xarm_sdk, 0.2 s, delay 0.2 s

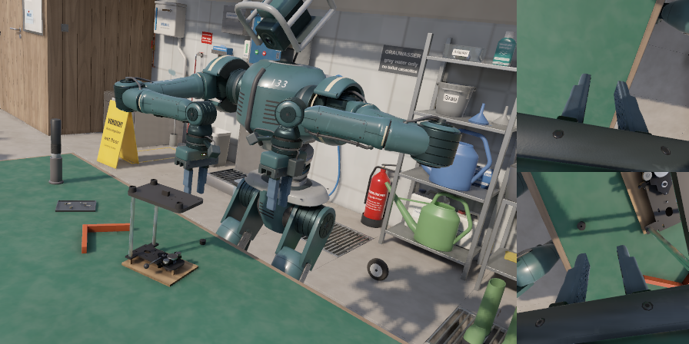R 329 -8 932, 0 0 -100, 100 0 0, 34. L 312 261 990, 1 0 -100, -100 -1 -1, 30. Base. Camera 1056 824 1348, -73 -62 -30, -67 73 13
right.set_servo_cartesian([328.9, -7.9, 931.6, 179.8, 0.0, 90.1])
right.set_gripper_position(263)
left.set_servo_cartesian([311.9, 260.6, 990.3, -179.7, 0.3, -89.6])
left.set_gripper_position(231)
base.move(0.0, 0.0, 0.0)

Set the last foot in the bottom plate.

right.set_servo_cartesian([286.8, -3.4, 850.2, 179.9, -0.1, 90.1])
left.set_servo_cartesian([312.2, 260.6, 990.0, -179.7, 0.3, -89.6])
base.move(-0.1, 0.2, 0.0)
